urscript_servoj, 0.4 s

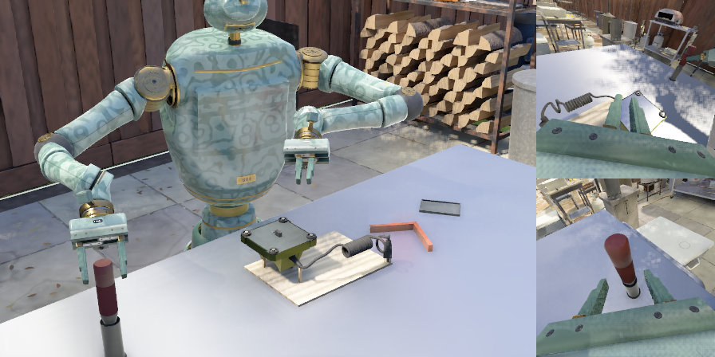R joints 46 67 -32 92 -150 52 19, 645 -506 934, 82 -13 -56, -15 -99 0, 62. L joints 88 36 -96 136 29 -82 -77, 492 13 978, 79 -49 -36, -55 -83 -7, 15. Torso joints 256. Base. Camera 1804 -674 1623, -84 38 -40, 42 91 -2
servoj([0.8030, 1.1640, -0.5633, 1.6013, -2.6123, 0.9086, 0.3312]) # right
rq_move(110) # right
servoj([1.5348, 0.6354, -1.6673, 2.3682, 0.5025, -1.4318, -1.3473]) # left
rq_move(221) # left
set_torso([0.256])
set_base([0.000, 0.000, 0.0000])

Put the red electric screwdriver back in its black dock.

servoj([0.8007, 1.1741, -0.5601, 1.6126, -2.6054, 0.9140, 0.3326]) # right
set_base([0.000, 0.000, -0.0002])
